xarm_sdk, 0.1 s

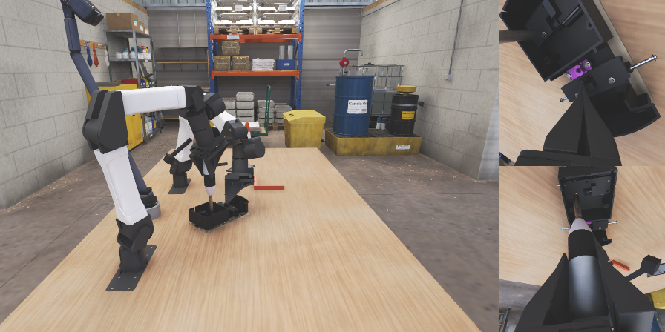R 237 -94 190, 24 31 -92, -78 63 1, 36. L 291 -6 62, -2 -43 -90, 6 90 -43, 0. Camera 368 -1014 498, 0 96 -30, 100 -1 -1
right.set_servo_cartesian([236.9, -93.5, 189.8, 179.6, 22.9, -128.9])
right.set_gripper_position(409)
left.set_servo_cartesian([291.4, -6.1, 62.2, -154.6, 0.1, 176.5])
left.set_gripper_position(0)

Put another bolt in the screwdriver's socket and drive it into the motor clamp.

right.set_servo_cartesian([237.6, -92.6, 206.7, 179.7, 23.7, -128.9])
right.set_gripper_position(295)
left.set_servo_cartesian([291.4, -6.0, 62.0, -154.7, 0.2, 176.5])
